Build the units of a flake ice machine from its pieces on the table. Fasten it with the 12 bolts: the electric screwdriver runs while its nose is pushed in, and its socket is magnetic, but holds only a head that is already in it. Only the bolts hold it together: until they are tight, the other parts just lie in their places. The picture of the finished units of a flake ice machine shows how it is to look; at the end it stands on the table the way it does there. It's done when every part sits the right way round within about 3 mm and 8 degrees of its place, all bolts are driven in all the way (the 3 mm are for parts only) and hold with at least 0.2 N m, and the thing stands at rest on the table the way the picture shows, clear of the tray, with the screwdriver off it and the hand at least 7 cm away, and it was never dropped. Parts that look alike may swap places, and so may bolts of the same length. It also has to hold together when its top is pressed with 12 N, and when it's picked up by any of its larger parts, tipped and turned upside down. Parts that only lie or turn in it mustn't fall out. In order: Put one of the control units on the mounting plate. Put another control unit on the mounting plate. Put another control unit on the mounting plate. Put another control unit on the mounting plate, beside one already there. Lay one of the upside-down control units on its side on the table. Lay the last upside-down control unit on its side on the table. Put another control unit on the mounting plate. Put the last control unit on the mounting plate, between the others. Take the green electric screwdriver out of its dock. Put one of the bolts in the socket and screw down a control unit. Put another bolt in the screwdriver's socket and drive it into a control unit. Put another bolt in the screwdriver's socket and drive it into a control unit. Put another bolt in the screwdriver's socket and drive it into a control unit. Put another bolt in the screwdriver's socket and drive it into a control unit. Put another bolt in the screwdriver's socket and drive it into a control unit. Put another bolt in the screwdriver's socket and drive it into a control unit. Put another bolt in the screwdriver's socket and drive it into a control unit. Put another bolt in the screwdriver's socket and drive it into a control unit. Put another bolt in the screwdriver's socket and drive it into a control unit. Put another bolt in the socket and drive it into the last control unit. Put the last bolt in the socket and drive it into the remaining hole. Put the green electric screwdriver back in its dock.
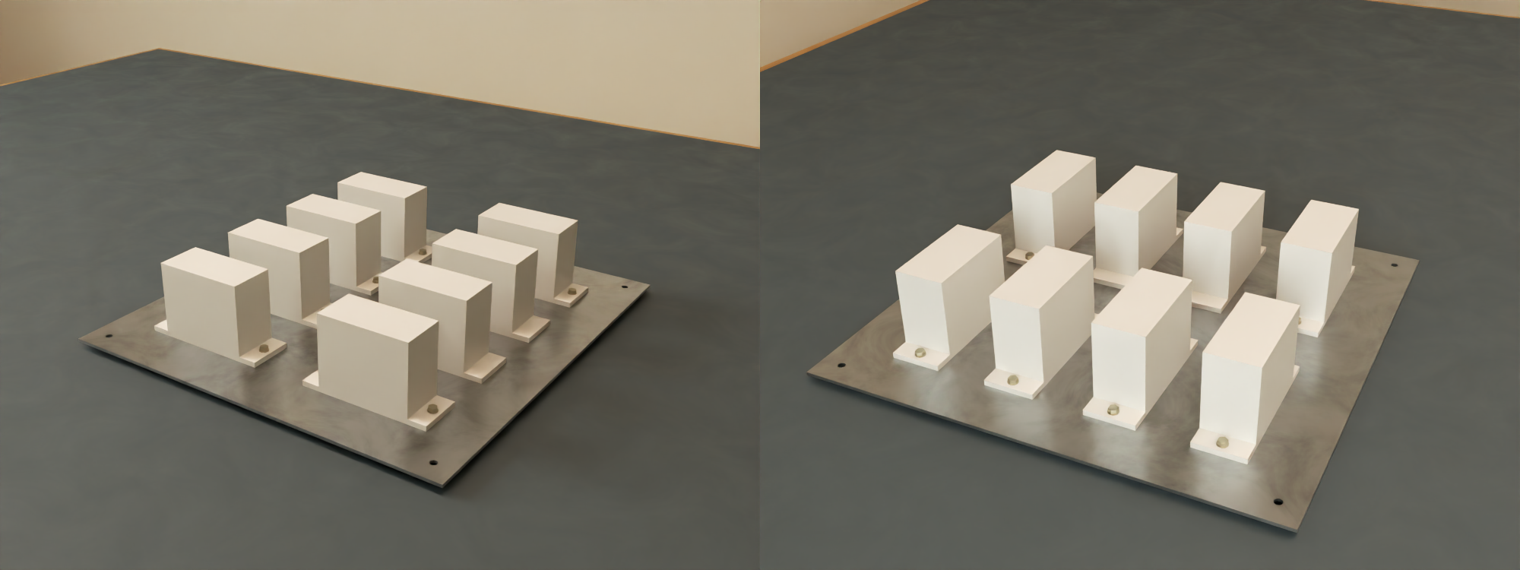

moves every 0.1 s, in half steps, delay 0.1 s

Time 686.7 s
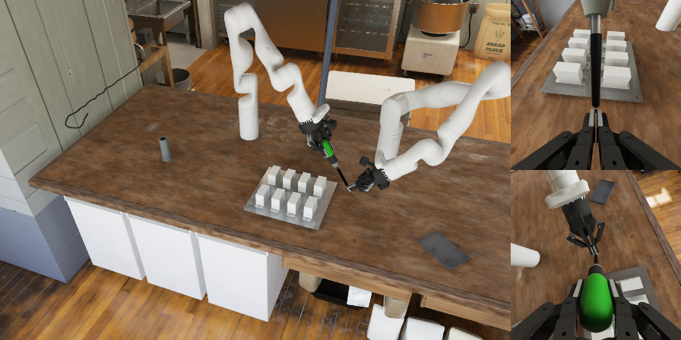C539 R561735567549586485440521423034e484636640 L586772558428566522528499596001e696668566

R499500502517532493500
R502500501518532496500
R502498501518530496500 L500498500
R500498500516530495500
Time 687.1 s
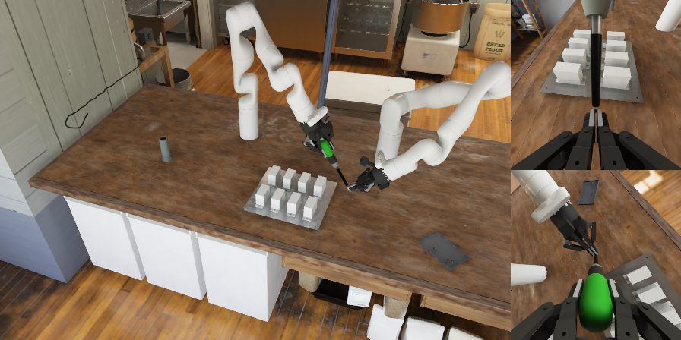C539 R561735567549586485425532442034e486636641 L586772558428566522529499596001e696668566

R497498501516532495500
R500498500518532496500
R500498500518530496500 L500500500
R500500500516530495500
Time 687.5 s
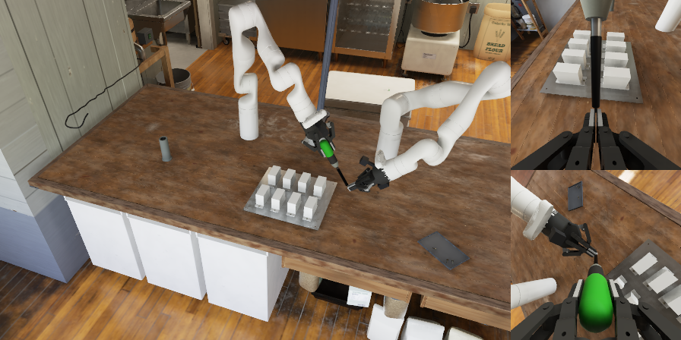C539 R562735567549586484416541465034e488635642 L586772558428565522528499596001e696668566

R501500498516532495500
R503500499518532496500
R503500499518530496500
R500500500517530493500
